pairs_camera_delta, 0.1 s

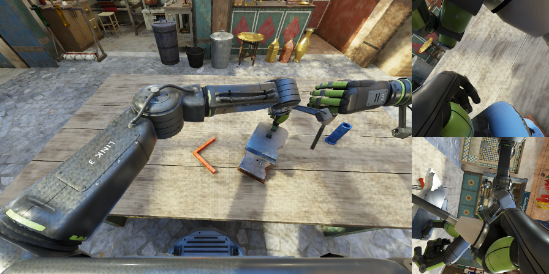R 316 -101 431, -54 -23 81, -83 32 -47, 0, tips 16 42 123, 21 49 125, 4 45 122, -12 47 122, -28 51 109. L 269 -44 559, 3 61 79, -59 65 -48, 11, tips 17 -29 106, 18 -66 108, 6 -43 74, -10 -40 66, -22 -40 59. Base. Head 0 50. Camera 556, 0 -64 -77

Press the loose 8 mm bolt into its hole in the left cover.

R: position x=+0 y=+0 z=-1 rotation rx=-0.2 ry=+0.1 rz=-0.1 thumb thumb_x=+9 thumb_y=+24 thumb_z=-11 index index_x=-3 index_y=-27 index_z=-15 middle middle_x=+1 middle_y=-1 middle_z=-1 little little_x=+0 little_y=+0 little_z=+0 | L: position x=-1 y=+0 z=+1 rotation rx=+0.0 ry=+0.0 rz=+0.0 grip=+1 thumb thumb_x=+0 thumb_y=+1 thumb_z=+0 index index_x=+0 index_y=+0 index_z=+0 middle middle_x=+0 middle_y=+0 middle_z=-1 ring ring_x=+0 ring_y=+0 ring_z=+0 little little_x=+0 little_y=+0 little_z=-1 | base forward=+0 left=+0 turn_left=+0.0
